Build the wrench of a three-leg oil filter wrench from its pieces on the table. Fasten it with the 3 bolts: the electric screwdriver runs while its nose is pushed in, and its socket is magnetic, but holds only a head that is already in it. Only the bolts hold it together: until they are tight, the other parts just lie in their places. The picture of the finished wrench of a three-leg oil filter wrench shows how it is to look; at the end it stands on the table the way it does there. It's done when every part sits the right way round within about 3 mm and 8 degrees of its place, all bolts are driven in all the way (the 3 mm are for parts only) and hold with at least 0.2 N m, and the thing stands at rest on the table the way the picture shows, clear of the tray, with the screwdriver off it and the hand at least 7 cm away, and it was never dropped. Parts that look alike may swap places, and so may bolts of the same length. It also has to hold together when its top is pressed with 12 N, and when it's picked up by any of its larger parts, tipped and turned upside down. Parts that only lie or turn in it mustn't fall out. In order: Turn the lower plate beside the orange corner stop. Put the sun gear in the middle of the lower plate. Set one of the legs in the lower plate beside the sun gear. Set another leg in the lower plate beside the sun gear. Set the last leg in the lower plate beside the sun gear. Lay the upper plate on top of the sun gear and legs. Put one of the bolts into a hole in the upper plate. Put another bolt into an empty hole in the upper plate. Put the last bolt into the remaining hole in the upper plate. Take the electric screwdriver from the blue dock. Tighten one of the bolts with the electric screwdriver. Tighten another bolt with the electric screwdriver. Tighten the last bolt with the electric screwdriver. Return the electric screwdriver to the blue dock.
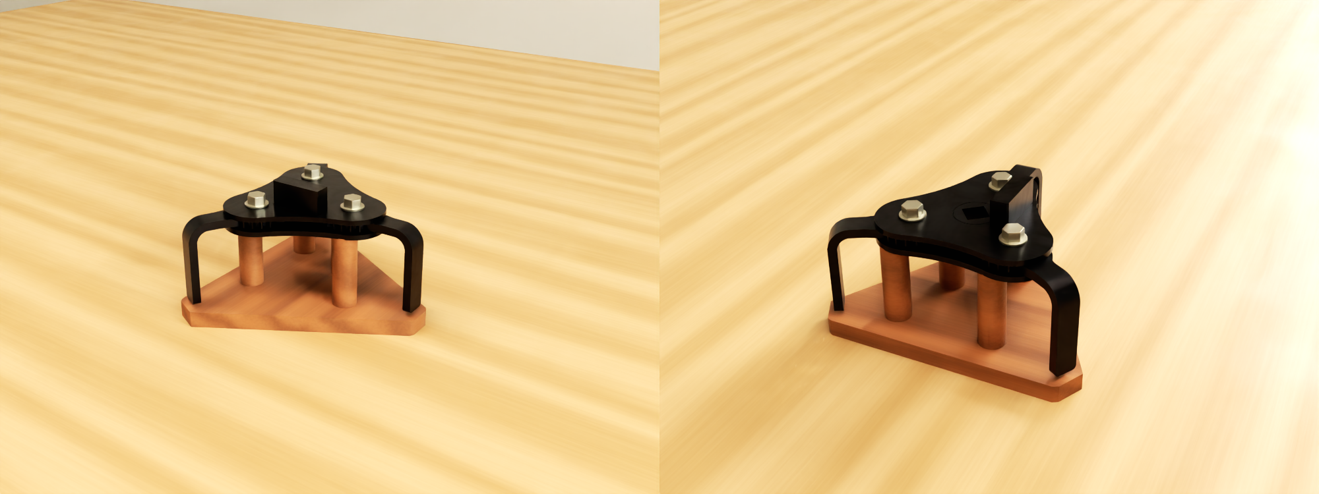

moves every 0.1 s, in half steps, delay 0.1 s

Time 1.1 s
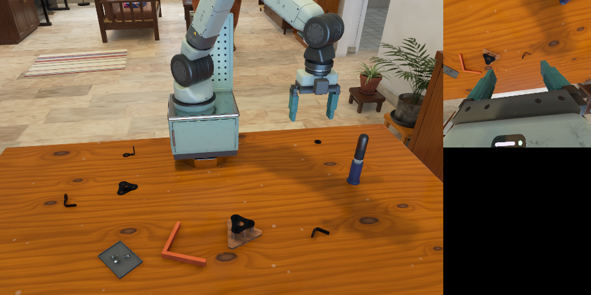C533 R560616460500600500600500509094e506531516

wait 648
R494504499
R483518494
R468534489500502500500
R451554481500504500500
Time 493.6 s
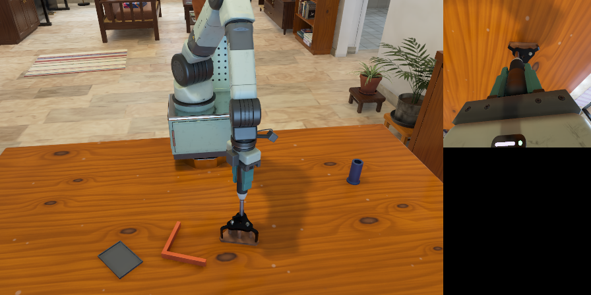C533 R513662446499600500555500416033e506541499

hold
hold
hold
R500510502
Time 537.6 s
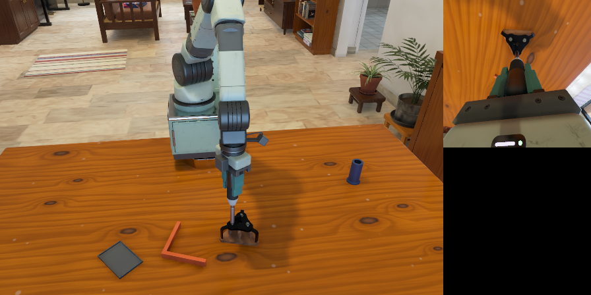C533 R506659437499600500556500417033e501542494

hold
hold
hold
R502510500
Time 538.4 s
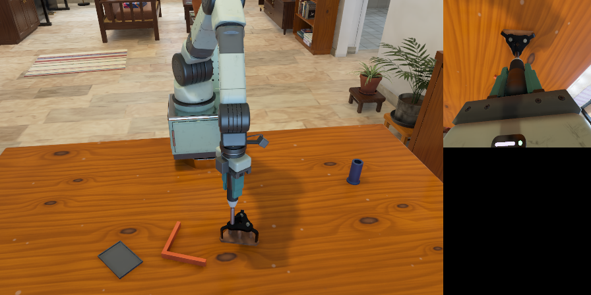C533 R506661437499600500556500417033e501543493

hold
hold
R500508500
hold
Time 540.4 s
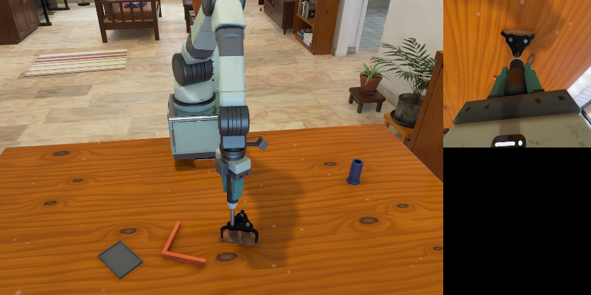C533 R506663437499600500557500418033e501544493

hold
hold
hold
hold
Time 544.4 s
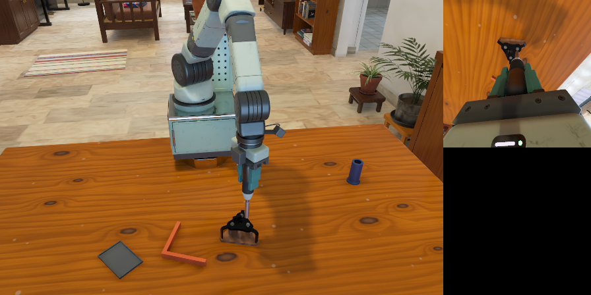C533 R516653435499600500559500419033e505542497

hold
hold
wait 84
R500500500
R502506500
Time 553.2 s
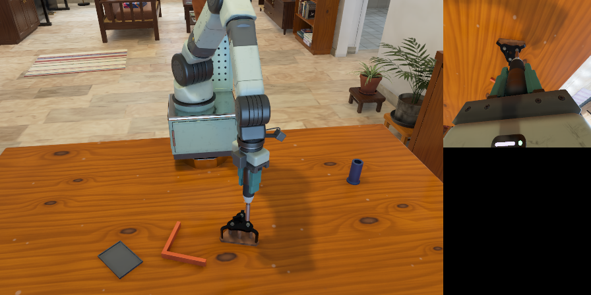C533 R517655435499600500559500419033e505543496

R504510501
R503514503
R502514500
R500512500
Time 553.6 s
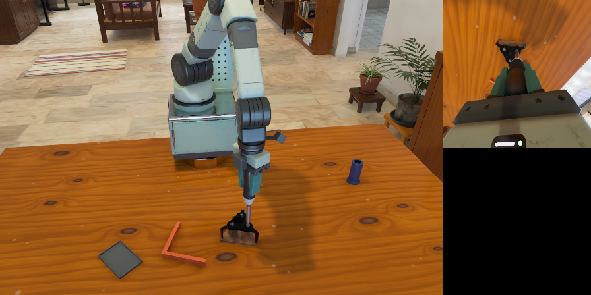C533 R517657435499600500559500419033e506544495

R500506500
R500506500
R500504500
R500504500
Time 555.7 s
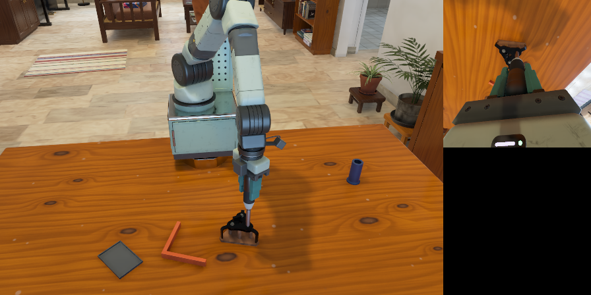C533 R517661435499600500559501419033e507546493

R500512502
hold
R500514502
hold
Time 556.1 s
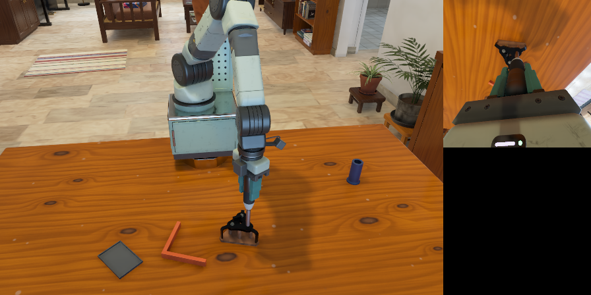C533 R517661435499600500559500419033e507546493

R502514500
hold
R500516500
hold
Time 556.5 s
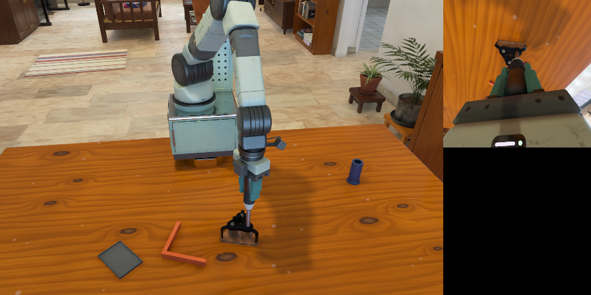C533 R517662435499600500559501419033e507546493

R500516502
hold
hold
hold
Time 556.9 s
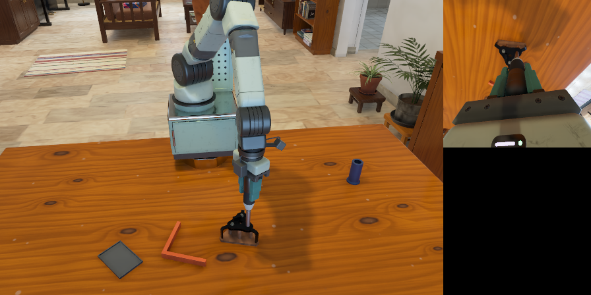C533 R517662435499600500559500419033e507546493

hold
hold
R500514500
hold
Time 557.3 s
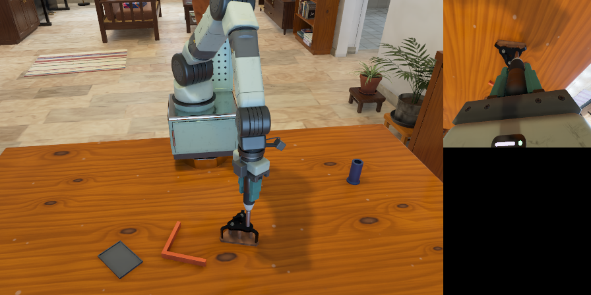C533 R517662435499600500559500419033e507546492

R500516500
hold
hold
hold
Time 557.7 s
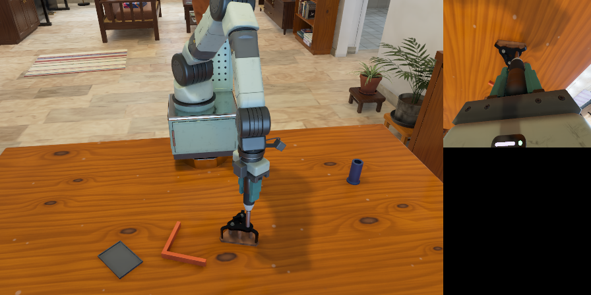C533 R517662435499600500559501419033e507547492

hold
hold
R500514502
R500516502
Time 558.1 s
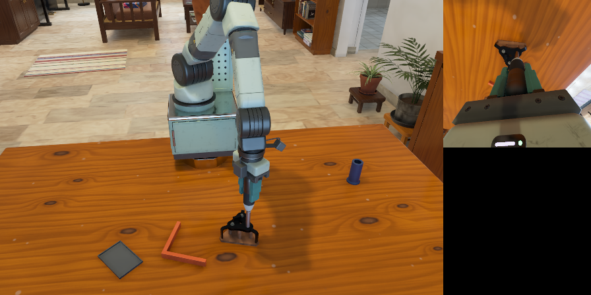C533 R517663435499600500559501420033e507547492

hold
hold
R500514500
hold
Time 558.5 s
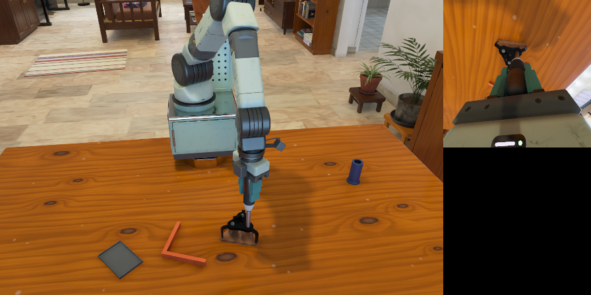C533 R517663435499600500559500419033e507547492

hold
R500516502
hold
hold
hold
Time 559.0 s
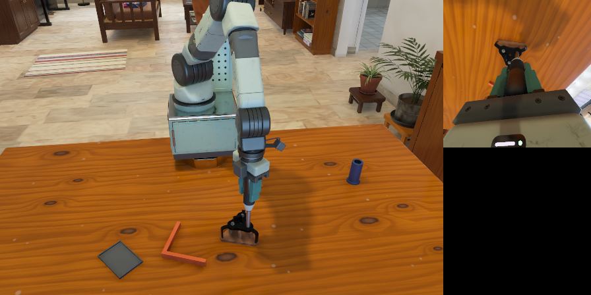C533 R517663435499600500559500419033e507547492

R500514500
hold
hold
hold
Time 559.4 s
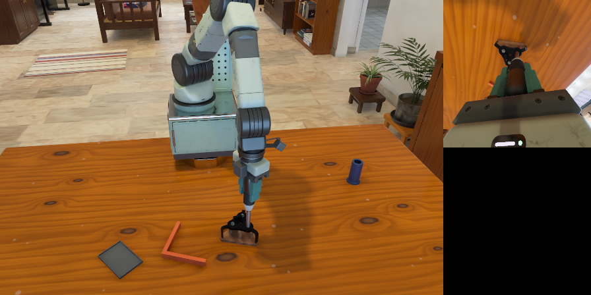C533 R517663435499600500559501419033e507547492

hold
hold
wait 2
R500516502
R500520500500496500500
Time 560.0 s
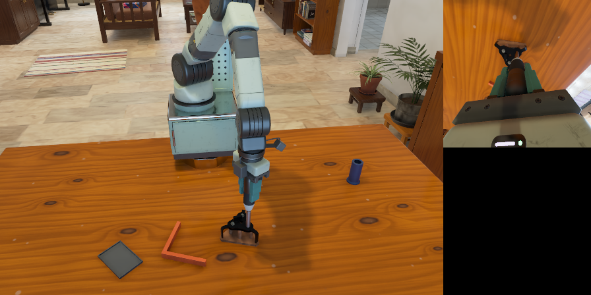C533 R517663435499600500559501419033e507547492

R500522500500494500500
R500524500
R500522502498498500500
hold
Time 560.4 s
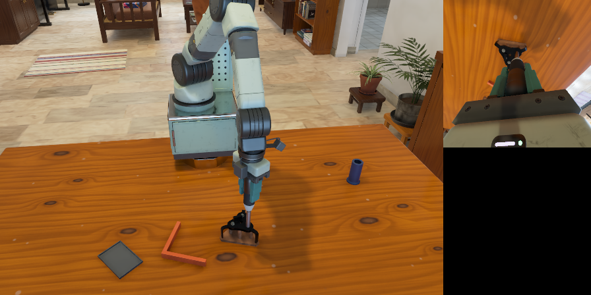C533 R517663435499600501561501421033e507547492

hold
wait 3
R500506502
R502420500
R502334498
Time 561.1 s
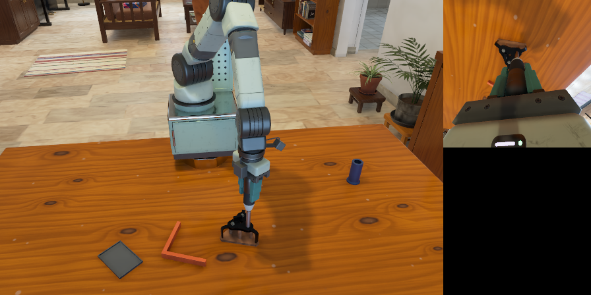C533 R517661435499600500561501421033e507547492

R502358498
R498438500
hold
R500498498
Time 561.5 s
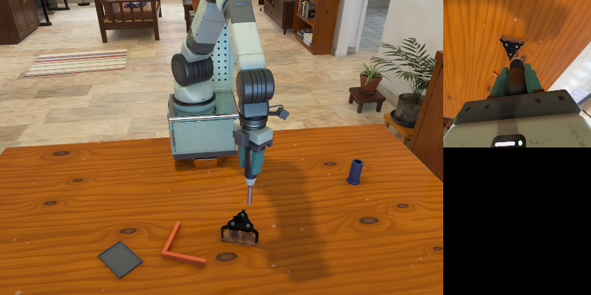C533 R518639435499600500561501421033e502537502

hold
hold
hold
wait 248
R502494502
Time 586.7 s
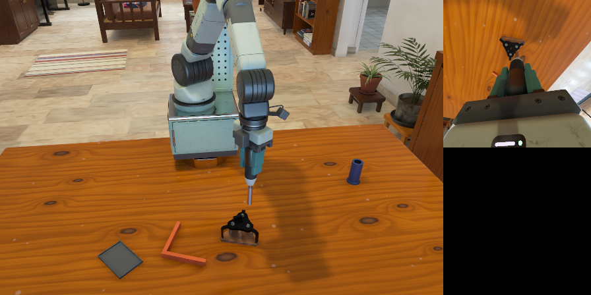C533 R518639434499600500561500421033e502537502

R509484506
R523474515
R552474532
R577482548
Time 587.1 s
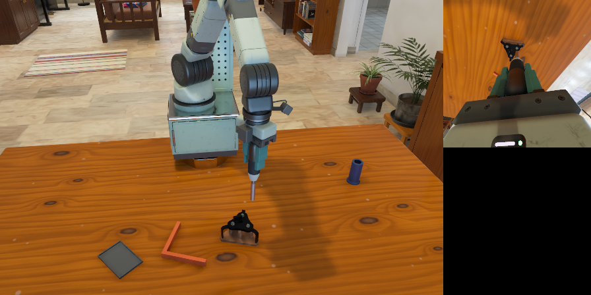C533 R520636436499600500561500421033e503536504

R586490556
R589492561
R586494562
R586494562
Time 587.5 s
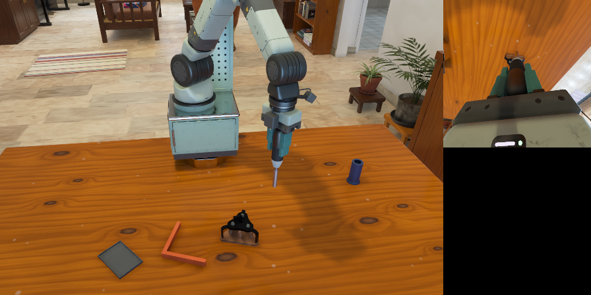C533 R537634447499600500561500421033e508534511

R589494561
R590494557
R593496560
R591498559
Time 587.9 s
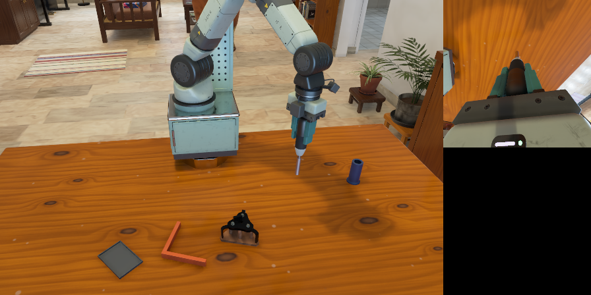C533 R558633461499600500561500421033e514534518

R591500559
R591502559
R593506562
R591508559
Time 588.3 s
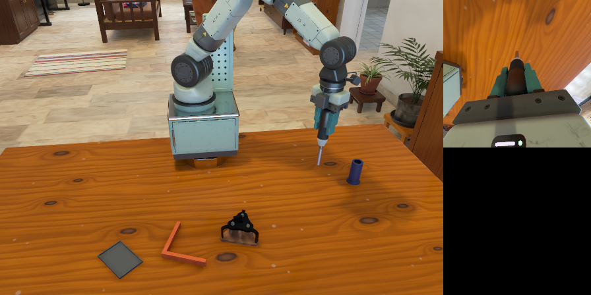C533 R577633474499600500561500421033e522537522

R590510555
R591514553
R586516554
R584520556
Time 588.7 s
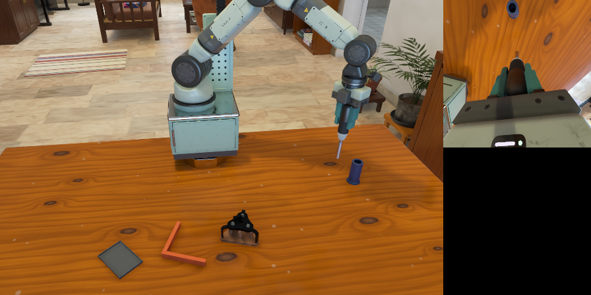C533 R596636486499600500561500421033e532544526

R586522556
R584526556
R580534555
R564544545
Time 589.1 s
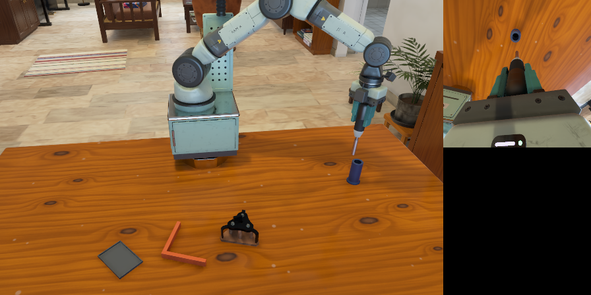C533 R612641496499600500561500421033e543553530

R537550525
R516558512
R505562503
R503564503
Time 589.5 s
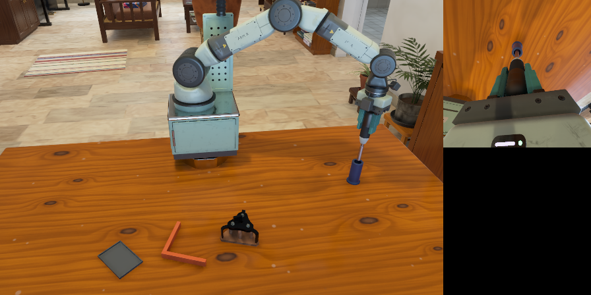C533 R621653503499600500561500421033e551563531

R502562498
R499560496
R497550495
R497540497
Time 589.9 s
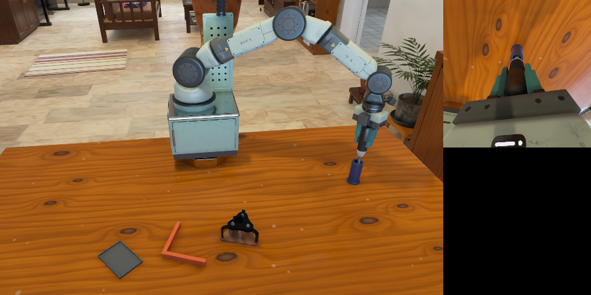C533 R621667503499600500561500421033e554569531

R500526498
R500520500
R500514500
R498510500
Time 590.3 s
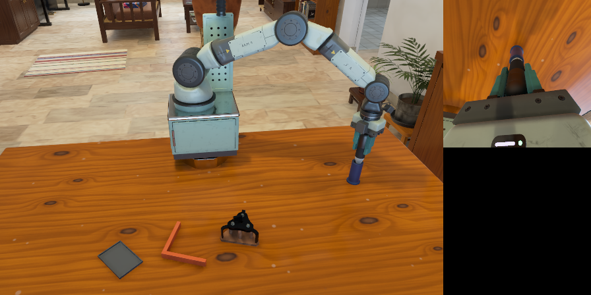C533 R621673503499600500561500421033e556573530

R498508500
R500506500
R500504500
hold
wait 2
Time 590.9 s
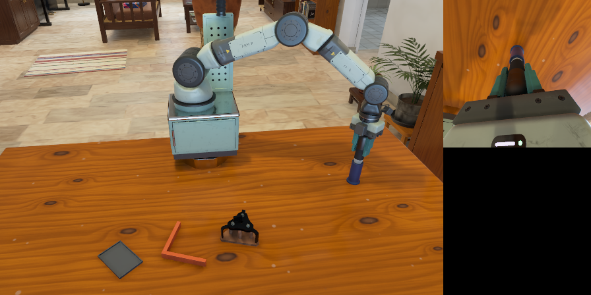C533 R621674503499600500561500421033e556574530

hold
R500506500500500498519
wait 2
R500504500500500500500
R500500500
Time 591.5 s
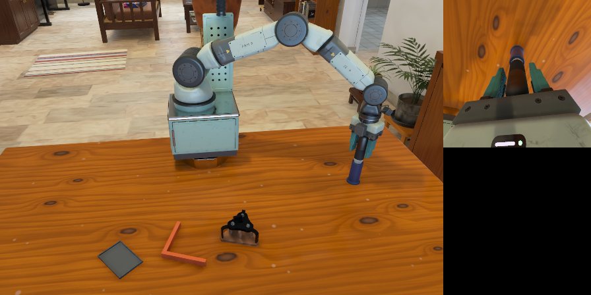C533 R621675503500600500561500421052e556574529

hold
R500498500
R500484500
R500466500
R500444500
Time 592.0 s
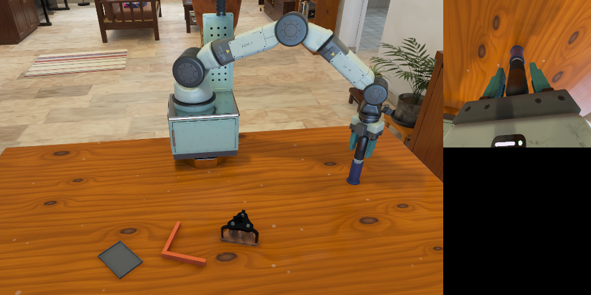C533 R621673503499600500561500421052e556573530

R498428500
R498420500
R498422500
R498436500
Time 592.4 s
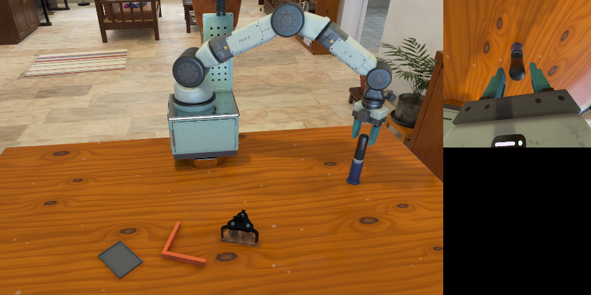C533 R620659503500600500561500421052e552566531

R500454498
R500478500
R500492500
R500500500
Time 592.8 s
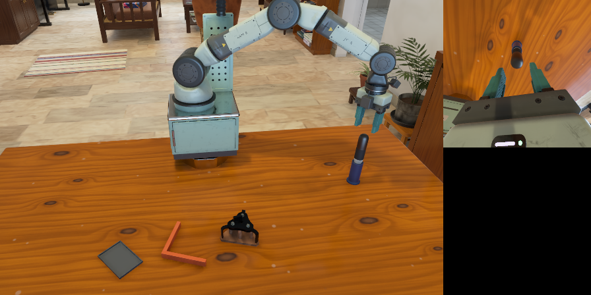C533 R620649502500600500561500421052e550561531

hold
hold
hold
hold
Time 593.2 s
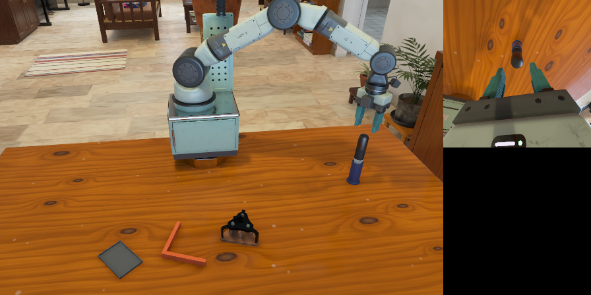C533 R620649503499600500561500421052e550562531

hold
hold
hold
hold
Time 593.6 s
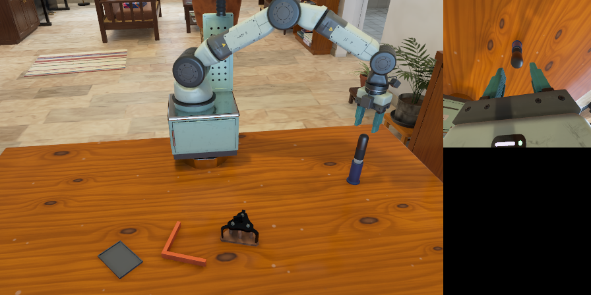C533 R620649502499600500561500421052e550562531

done
